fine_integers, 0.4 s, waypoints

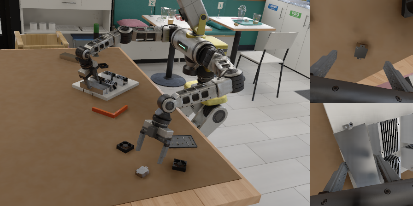R 535 -193 62, -32 -23 -92, -75 -54 39, 62. L 486 544 78, 30 16 -94, -46 89 0, 100. Base. Camera 938 1499 818, -38 -81 -44, -92 38 11
53451,-19321,6160,24701,-12626,-2563,6246,48561,54378,7844,-6614,27198,1176,10000,0,0,0

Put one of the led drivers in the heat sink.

53167,-20059,6120,24573,-12616,-2667,6231,48554,54379,7861,-6612,27196,1166,10000,-7,-2,-1
